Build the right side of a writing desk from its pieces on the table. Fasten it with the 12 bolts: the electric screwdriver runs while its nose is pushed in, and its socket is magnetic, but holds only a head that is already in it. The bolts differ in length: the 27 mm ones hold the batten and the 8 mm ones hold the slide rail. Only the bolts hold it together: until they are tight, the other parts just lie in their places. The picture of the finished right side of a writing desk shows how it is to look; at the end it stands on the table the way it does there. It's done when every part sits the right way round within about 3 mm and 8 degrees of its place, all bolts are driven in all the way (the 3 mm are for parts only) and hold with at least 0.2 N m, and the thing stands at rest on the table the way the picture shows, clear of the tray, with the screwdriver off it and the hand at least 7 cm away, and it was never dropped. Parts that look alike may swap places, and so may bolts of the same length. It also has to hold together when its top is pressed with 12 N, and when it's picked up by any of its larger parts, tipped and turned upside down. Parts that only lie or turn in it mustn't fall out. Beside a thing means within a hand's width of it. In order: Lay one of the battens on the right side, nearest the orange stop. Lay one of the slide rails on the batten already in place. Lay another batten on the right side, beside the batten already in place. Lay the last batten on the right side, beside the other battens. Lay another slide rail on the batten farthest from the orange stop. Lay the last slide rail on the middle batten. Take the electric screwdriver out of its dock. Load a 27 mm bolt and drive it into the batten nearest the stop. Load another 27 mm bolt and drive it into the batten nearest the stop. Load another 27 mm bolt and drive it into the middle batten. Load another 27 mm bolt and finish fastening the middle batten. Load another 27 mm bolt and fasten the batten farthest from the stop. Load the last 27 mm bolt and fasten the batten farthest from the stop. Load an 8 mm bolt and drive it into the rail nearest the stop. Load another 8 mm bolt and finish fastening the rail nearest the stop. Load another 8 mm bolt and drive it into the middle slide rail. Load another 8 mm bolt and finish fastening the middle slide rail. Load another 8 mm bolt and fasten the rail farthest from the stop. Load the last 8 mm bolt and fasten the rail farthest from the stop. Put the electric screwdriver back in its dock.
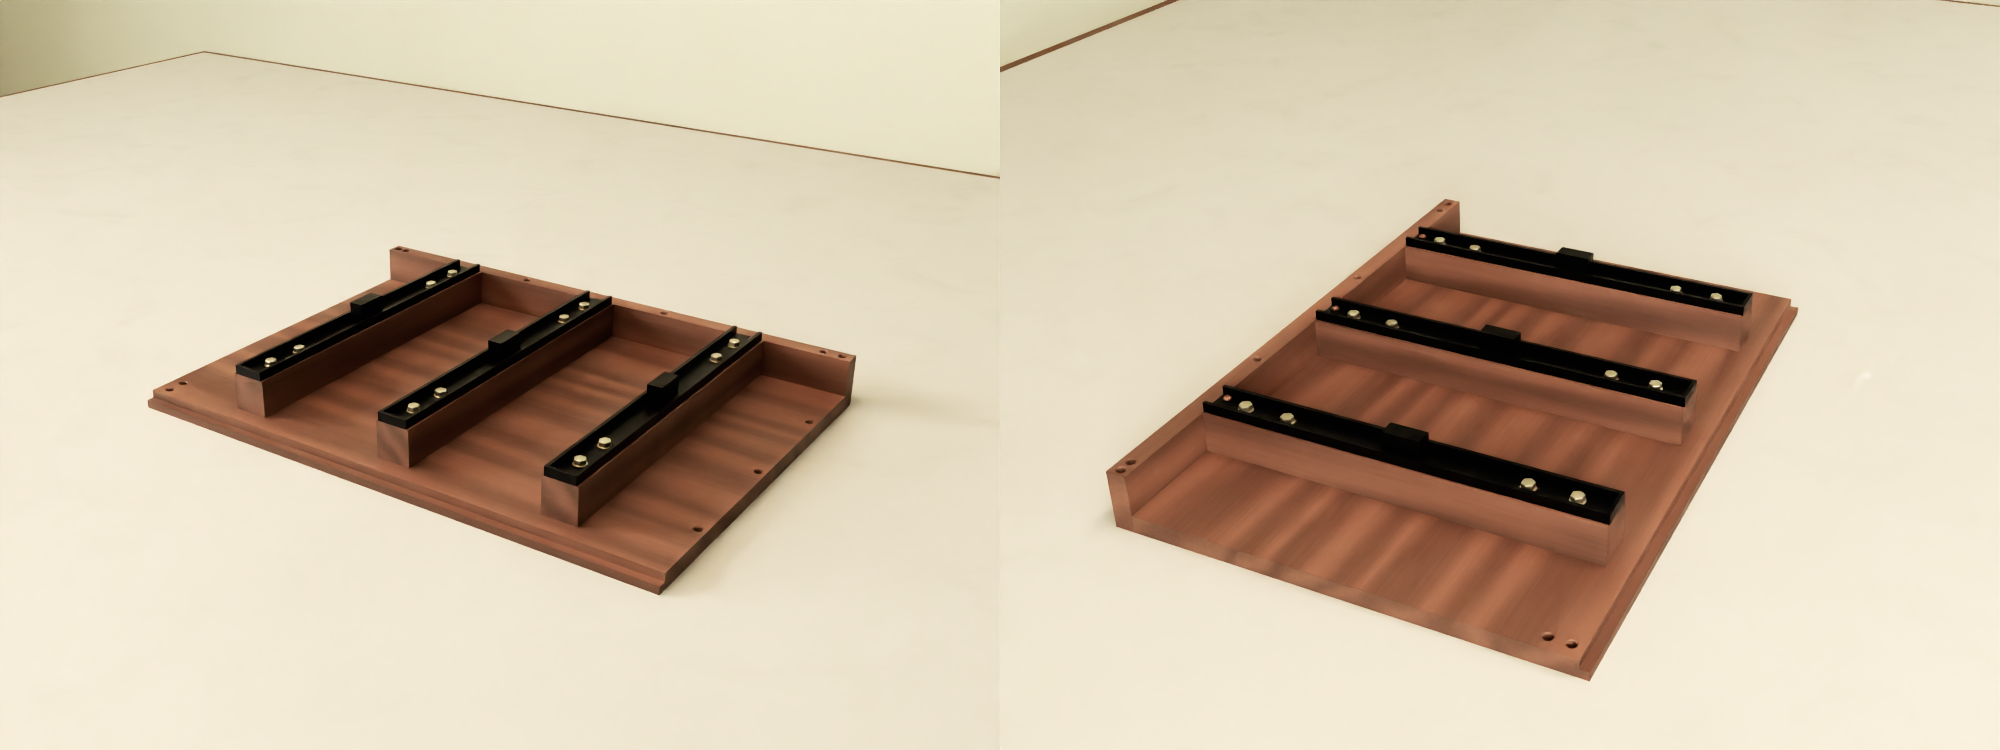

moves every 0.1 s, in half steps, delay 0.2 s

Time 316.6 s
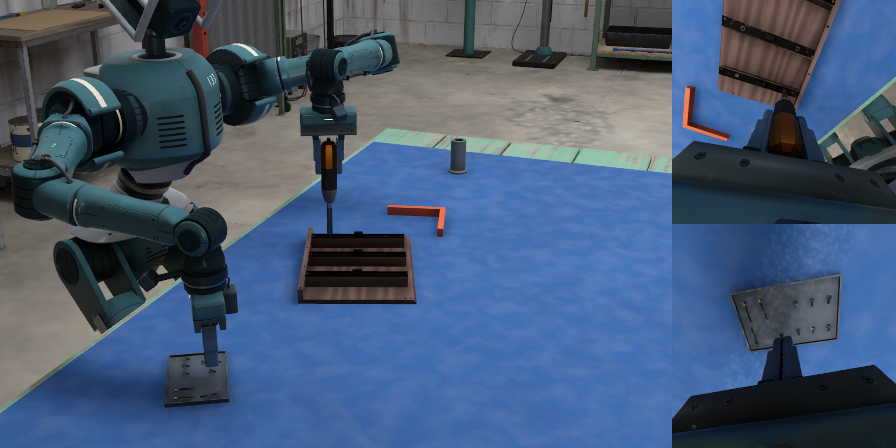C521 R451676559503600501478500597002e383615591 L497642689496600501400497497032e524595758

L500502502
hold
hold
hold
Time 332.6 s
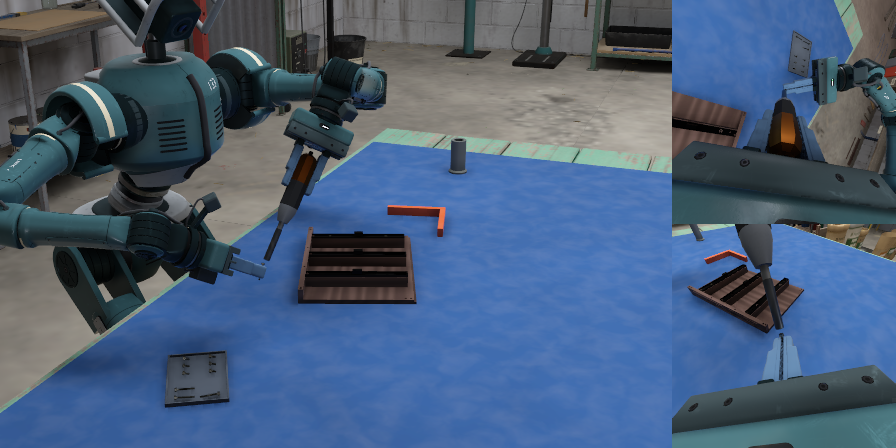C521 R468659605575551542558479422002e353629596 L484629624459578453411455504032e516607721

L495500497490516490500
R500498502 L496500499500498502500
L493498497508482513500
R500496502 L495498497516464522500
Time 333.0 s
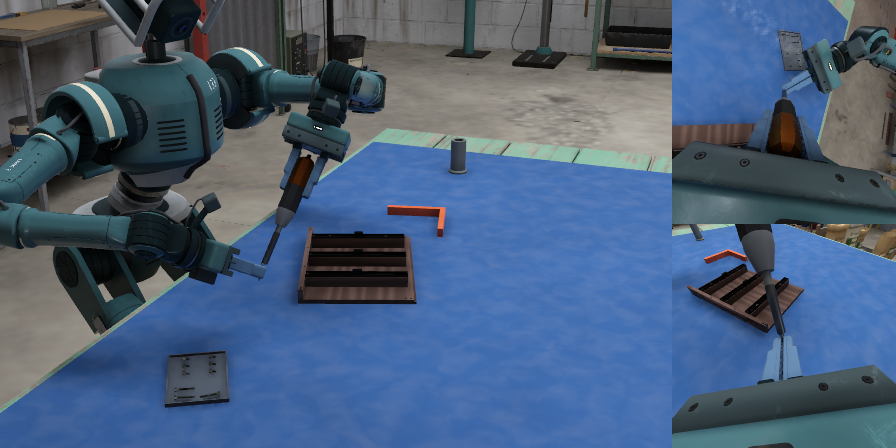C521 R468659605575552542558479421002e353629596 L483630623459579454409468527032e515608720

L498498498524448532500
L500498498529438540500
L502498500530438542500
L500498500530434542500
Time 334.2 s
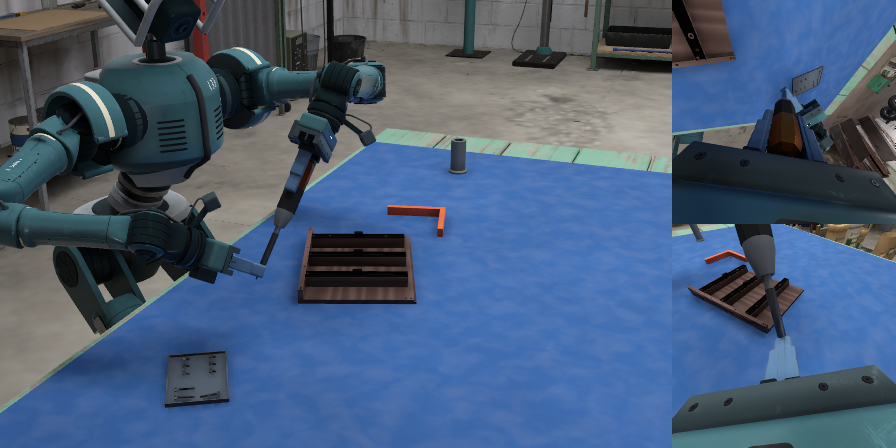C521 R468658605575552542558479421000e353628596 L481630624460577450486440421032e515604721

hold
L500498500495506497500
L500500500482532481500
L500500500469560463500
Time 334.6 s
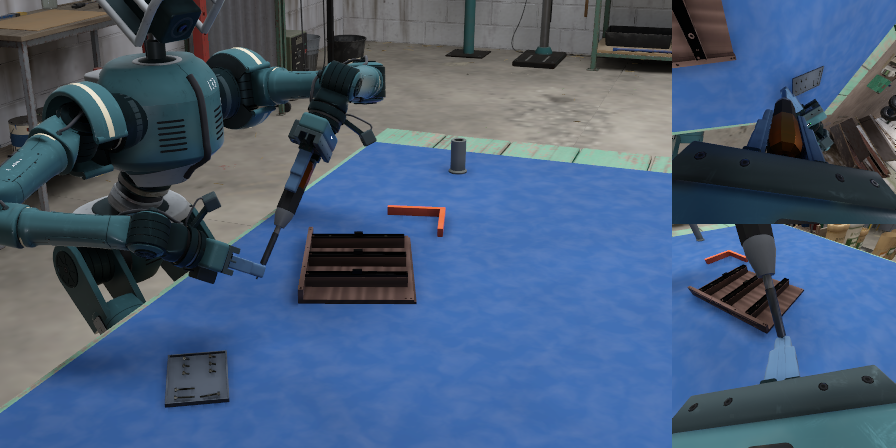C521 R468658605575552542558479421000e353628596 L481630624459576450484440421032e515604721

L498500500463574454500
L498500498463576452500
L500498500463578452500
L500500500461580452500
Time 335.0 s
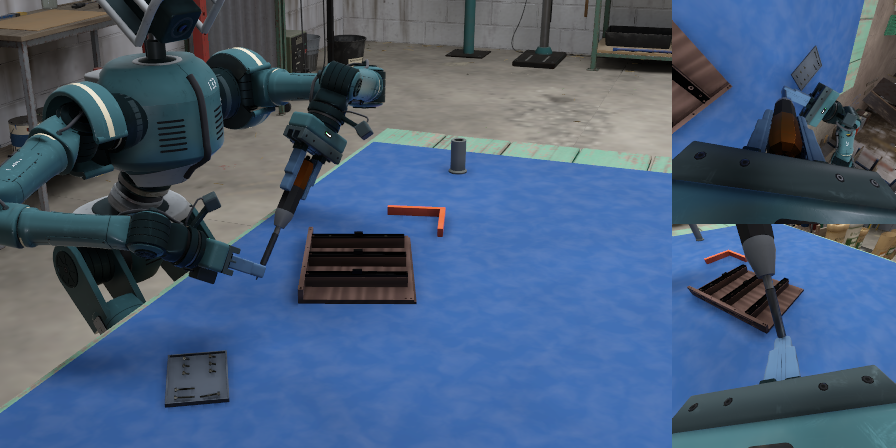C521 R468658605575552542558479421000e353628596 L482630623458577452437437454032e515606720

L500500500464574456500
L500500500469564461500
L500498500485528482500
L500498500500496502500
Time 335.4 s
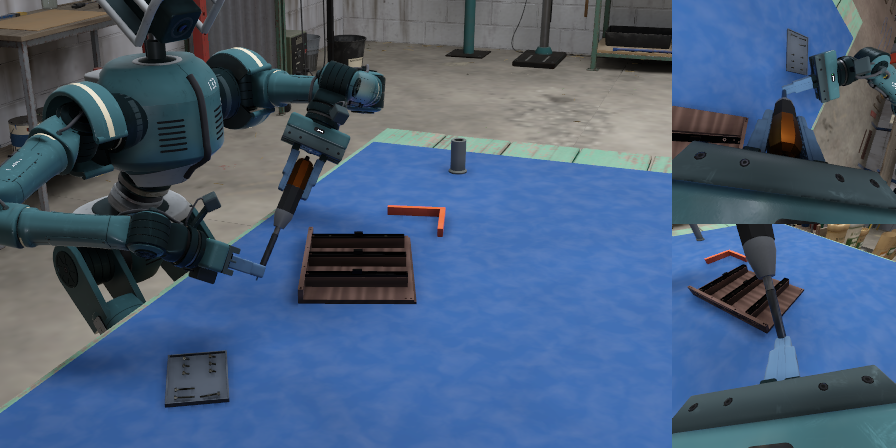C521 R468658605575552542558479422000e353628596 L482630622459579454409461515032e515608719

L500498500503490508500
hold
hold
hold
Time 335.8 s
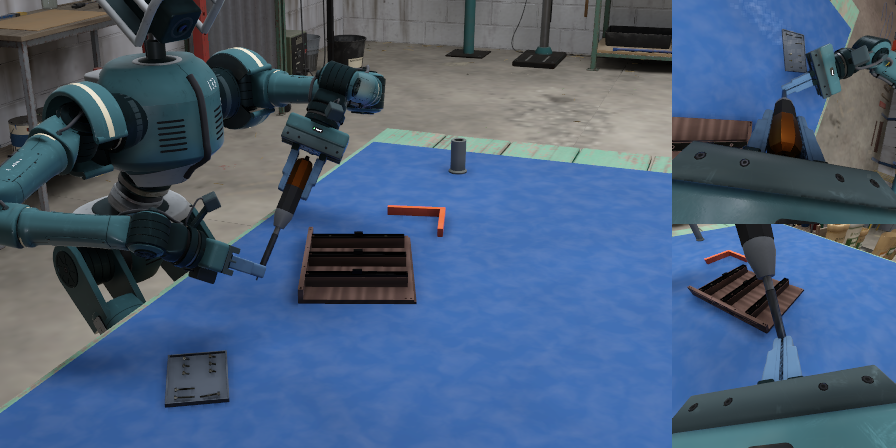C521 R468658605575552542558479422002e353628596 L482630622459579454409463518032e515608719

hold
R500502502500500498514
R500502502500500498507
R500500500
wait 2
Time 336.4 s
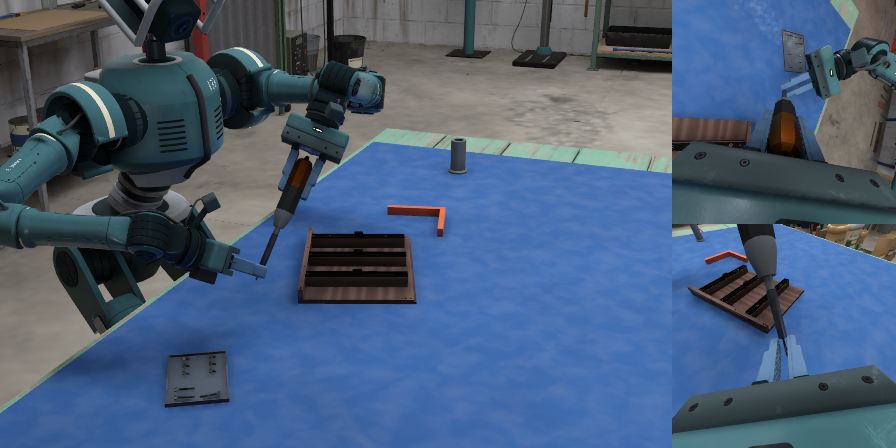C521 R468659605575551542558479422008e353629596 L482630622459578454409463518032e515608719

hold
hold
hold
hold
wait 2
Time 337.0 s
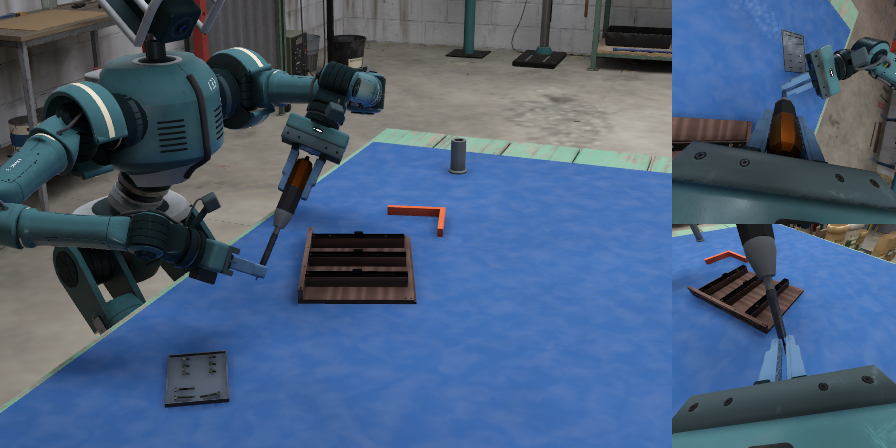C521 R468658605575551542558479422007e353629596 L482630622459578454409463518032e515608719

hold
hold
hold
hold
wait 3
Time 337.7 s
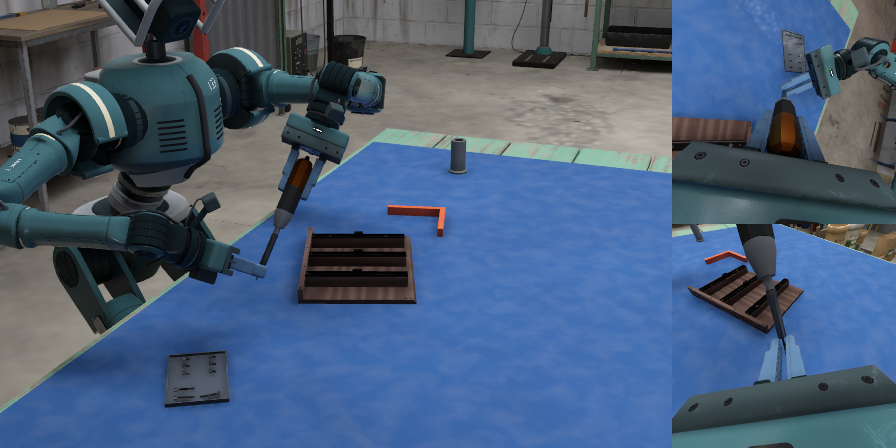C521 R468658605575551542558479422007e353629596 L482630622459578454409463518032e515608719

R498498498
R493496497500500502500 L502498502
R488494490503502504500 L505498505502500500500
R485494484508508509500 L510498510504500497500
R483496474520520521500 L524498522507498495500
R482502469530530533500 L539498538512498490500
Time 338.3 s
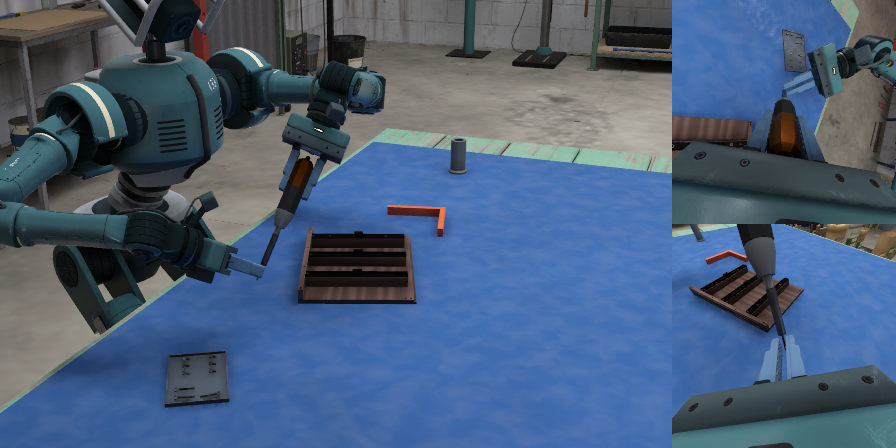C521 R467658604575552542558480421007e352628596 L483630623459579454409463518032e515608720

R481510463538542544500 L556498553520496486500
R481516459546550553500 L568500565526496483500
R480518457548556555500 L574500572527494481500
R482516456546560553500 L576502574527494481500
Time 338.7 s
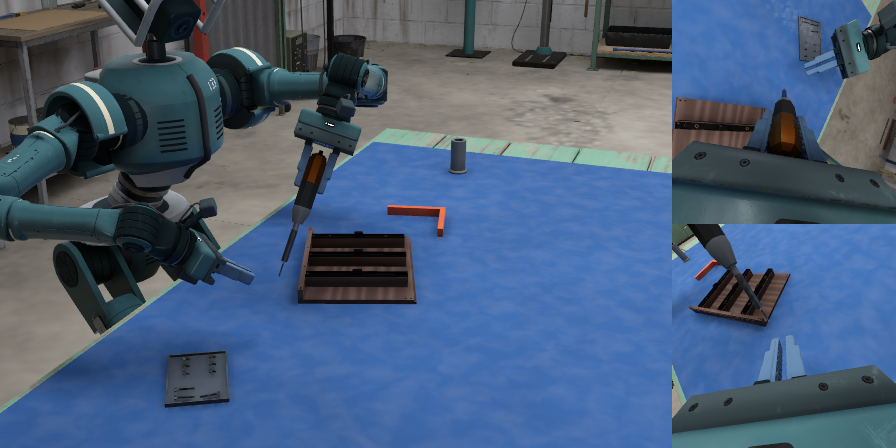C521 R463658597570560538540510409007e351625596 L491631631466586462406468513032e517605723

R480516457541564552500e515484493 L576502574527496481500
R480516457539566550500 L577502572527496481500
R480514455537570548500 L575500570525494481500
R480514455535572547500 L571498567525494481500
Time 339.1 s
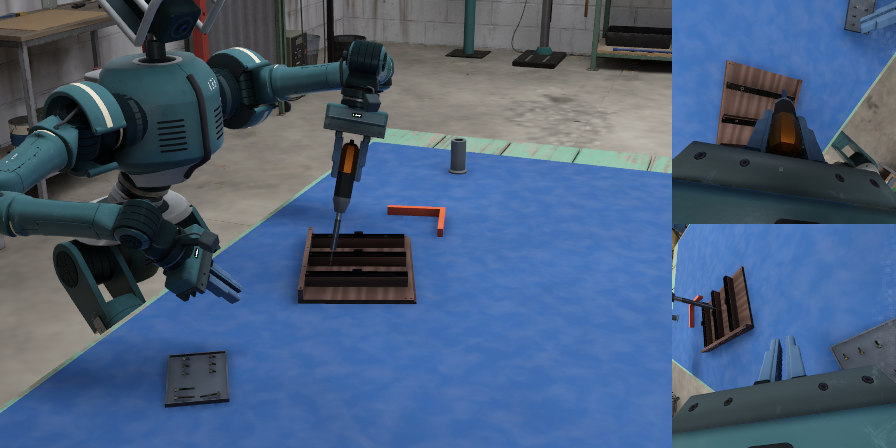C521 R458663587558574533486549414007e354622595 L508631647480596480402480504032e519599730

R482514456530574544500 L554500556520496486500e501480518
R482514456528578544500 L541504539514498489500
R482514456526578542500 L524508522509500494500
R482512456521580539500 L508510509504498497500
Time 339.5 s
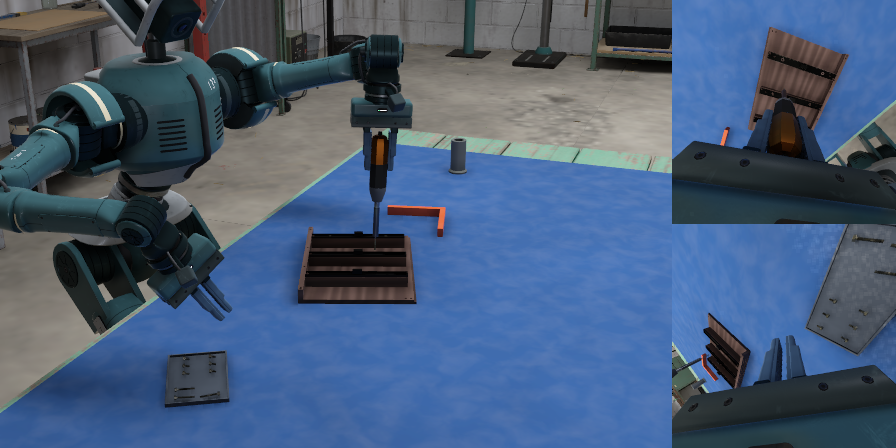C521 R454666577546585526429552452007e359621593 L522631661493600497400493497032e520595736

R481512459516582536500 L500508502
R481510459512584534500e526484496 L500504500
R478512457510586533500
R478512457507586531500
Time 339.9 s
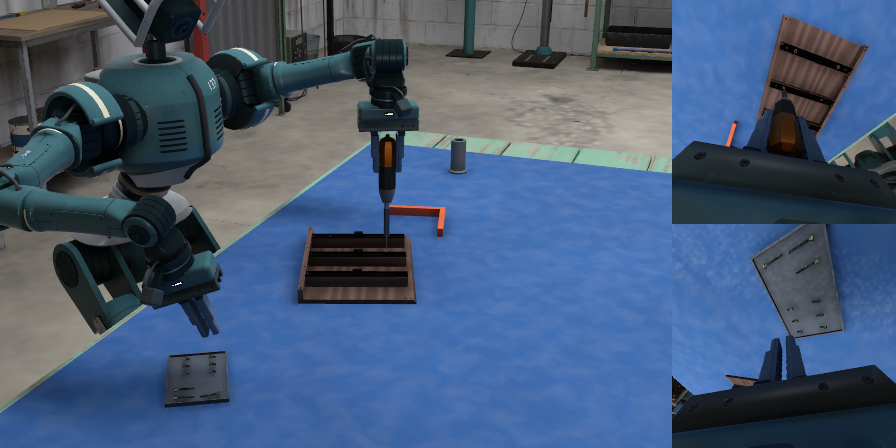C521 R449669568532593517405530513007e364620592 L526634664496600501400496496032e520595737

R478512455503588530500
R480510457499586527500
R481510463498576523500
R484514468497564519500
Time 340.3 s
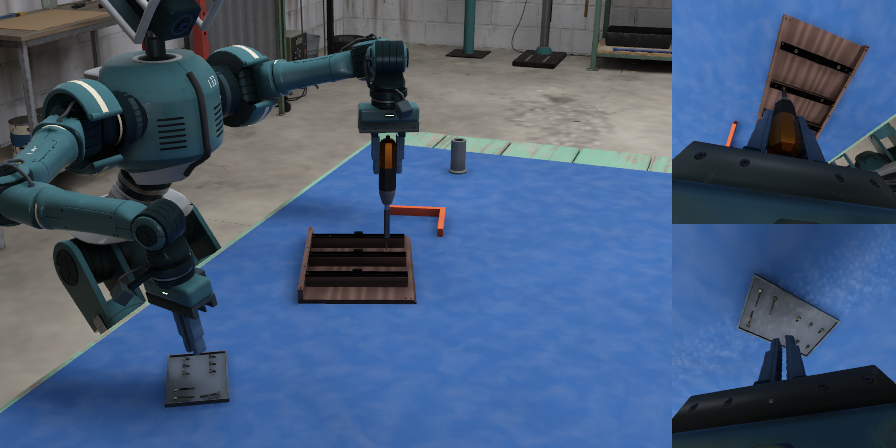C521 R444671559516598508430506571007e371617591 L526634664496600501400496496032e521595737

R490516477496544513500
R496514489497524507500
R499512496500510502500
R500508498
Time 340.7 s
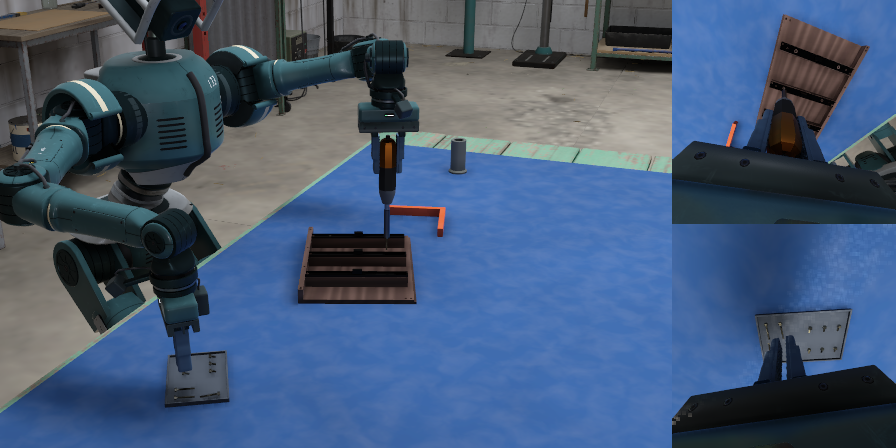C521 R441674552503600501471500596007e377617591 L526634664496600501400496496032e521595737

R500504500500500500500
hold
hold
hold
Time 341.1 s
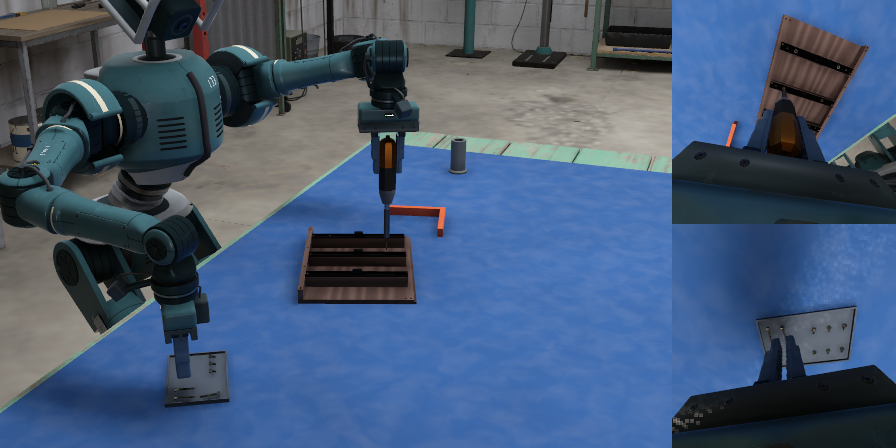C521 R441676552502600501476499597007e378618591 L526634664496600501400496496032e521595737

hold
hold
hold
hold
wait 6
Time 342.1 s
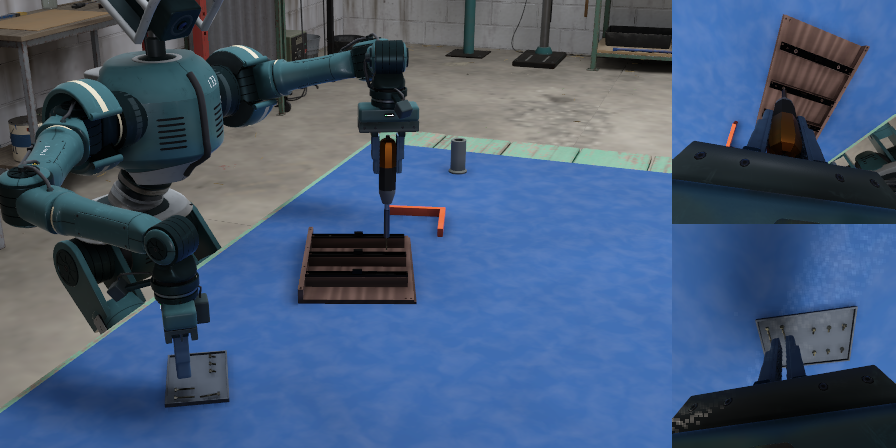C521 R441676552502600501475499597007e378618591 L526634664496600501400496496032e521595737

hold
hold
hold
hold
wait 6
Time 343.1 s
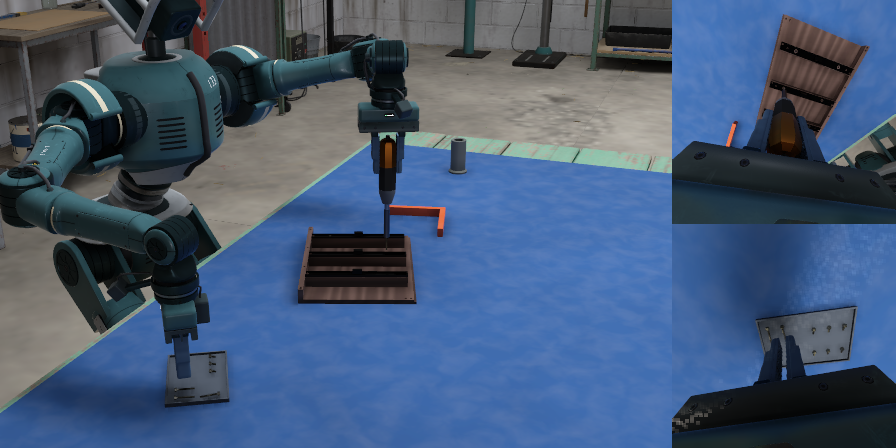C521 R441676552502600501475500597007e378618591 L526634664496600501400496496032e521595737

hold
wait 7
R500508500500502500500 L500502502
R500516502 L498506502
R502522502500502500500 L498510502
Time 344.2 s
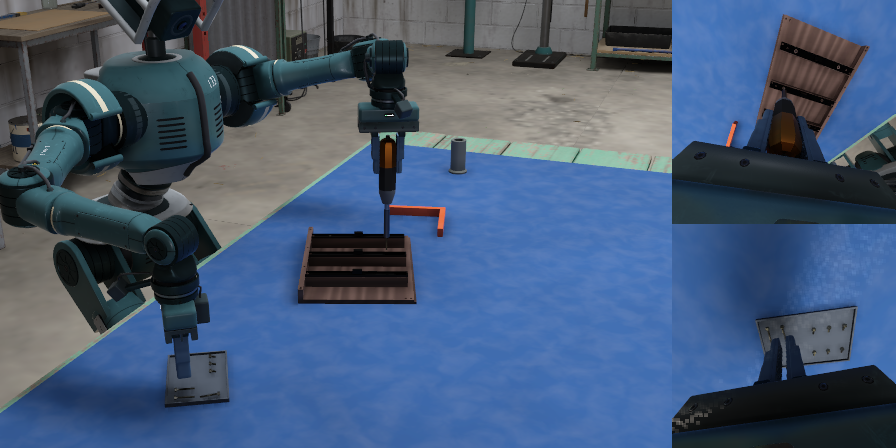C521 R441676552502600501475500597007e378618591 L526634664496600501400496496032e521595737

R502526500500504500500 L500510502
R500524500 L500510502
R500516500 L500508502
R500508500 L500504502
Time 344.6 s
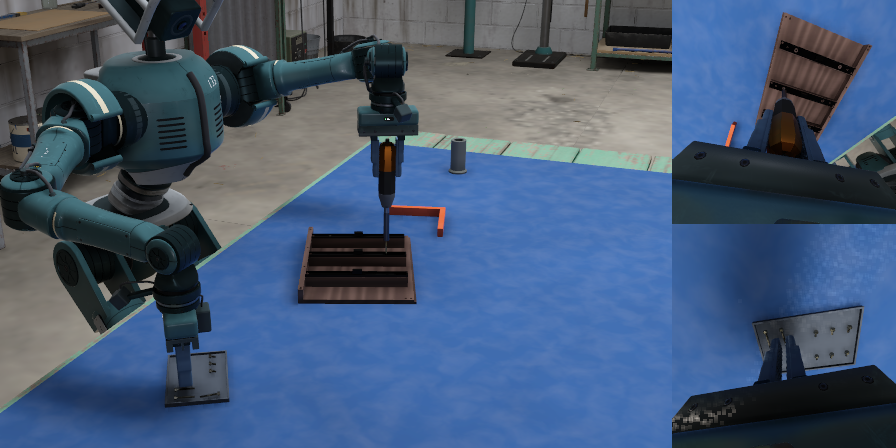C521 R441681552502600501478499597007e378620591 L526636664496600501400496496032e521596738

R500506500 L500502500
R498504500
R498504500
hold
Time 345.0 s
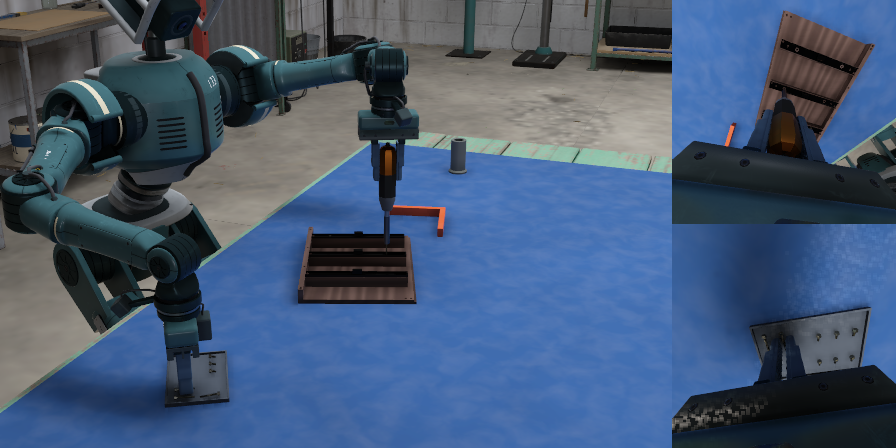C521 R441683552502600501478499598007e379621591 L526638664496600501400496496032e521597738

R498502500500500500492
hold
hold
hold
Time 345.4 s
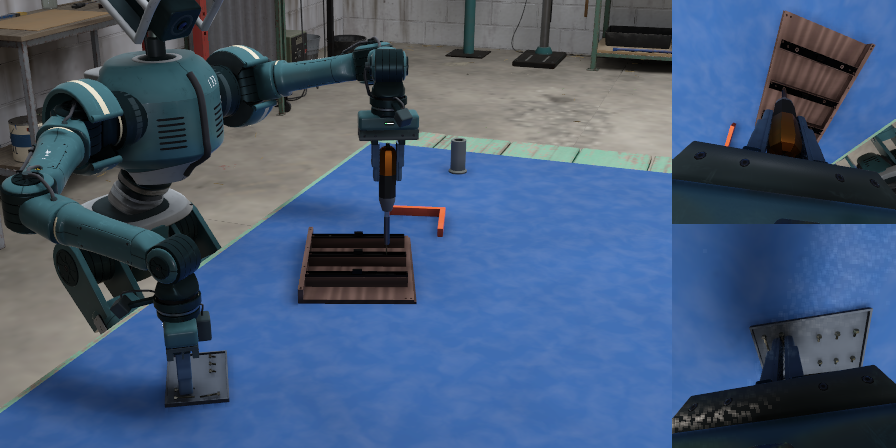C521 R441684552502600501478500598002e378621591 L526638664496600501400496496032e521597738

hold
hold
hold
hold
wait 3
